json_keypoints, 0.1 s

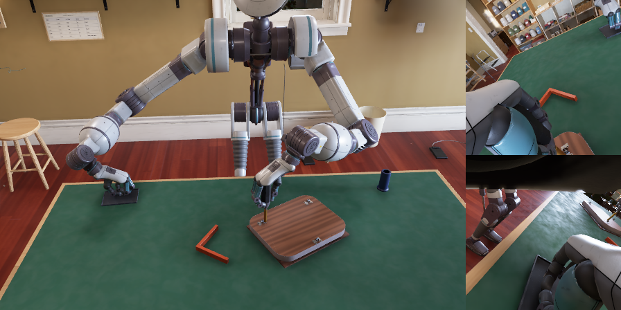R 455 -619 761, -2 3 -100, -2 100 3, 0, tips 24 48 132, 28 68 135, 9 56 79. L 699 -22 912, -1 -3 -100, -46 89 -2, 22, tips 25 -39 153, 34 -81 154, 9 -81 154. Base. Camera 1793 -144 1795, -85 0 -53, 2 100 -3
{"right": {"points": [457.0, -622.4, 881.2, 455.3, -629.3, 761.0, 454.9, -609.3, 761.5], "thumb": [24.0, 48.1, 132.5], "index": [27.7, 68.5, 134.6], "middle": [8.7, 56.3, 78.8]}, "left": {"points": [699.7, -18.2, 1032.1, 689.4, -3.1, 911.6, 708.6, -40.6, 912.7], "thumb": [25.0, -38.5, 152.9], "index": [33.7, -81.5, 154.3], "middle": [8.6, -80.6, 153.8]}, "base": [0.0, 0.0, 0.000]}

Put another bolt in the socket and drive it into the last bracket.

{"right": {"points": [456.9, -622.5, 880.4, 455.2, -629.4, 760.2, 454.8, -609.4, 760.8], "thumb": [25.0, 51.9, 131.3], "index": [27.9, 65.0, 133.2], "middle": [8.8, 56.3, 78.6]}, "left": {"points": [699.7, -18.4, 1033.0, 692.9, -10.0, 912.7, 705.2, -34.0, 913.4], "thumb": [25.0, -64.5, 143.9], "index": [31.9, -67.7, 150.3], "middle": [8.2, -69.5, 150.0]}, "base": [0.0, -0.1, 0.000]}
